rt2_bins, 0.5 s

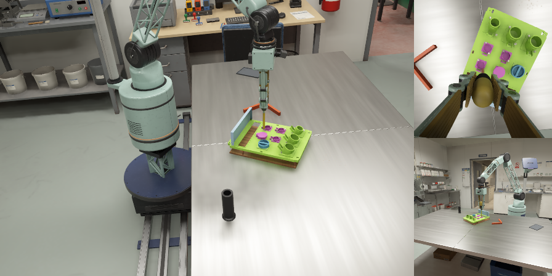R -41 -723 951, 1 0 -100, -94 -34 -1, 34. Base. Camera -1257 -1310 1708, 66 49 -57, 55 -83 -9

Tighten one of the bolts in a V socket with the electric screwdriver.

0 128 128 123 128 128 128 219 128 128 128
